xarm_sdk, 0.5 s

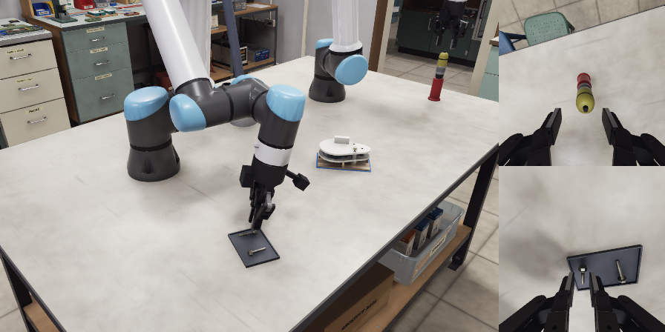R 480 -430 53, -11 -17 -98, 83 -56 0, 21. L 379 708 229, 0 0 -100, 96 -26 0, 56. Camera 1019 -997 628, -61 62 -50, 71 70 0
right.set_servo_cartesian([479.9, -430.4, 52.8, 179.9, 11.9, 55.7])
right.set_gripper_position(209)
left.set_servo_cartesian([379.2, 708.4, 228.7, -179.7, 0.0, 74.8])
left.set_gripper_position(558)

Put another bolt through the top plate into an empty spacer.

right.set_servo_cartesian([482.5, -429.4, 48.1, 179.6, 11.9, 56.2])
left.set_servo_cartesian([379.1, 708.5, 228.8, -179.7, 0.0, 74.8])
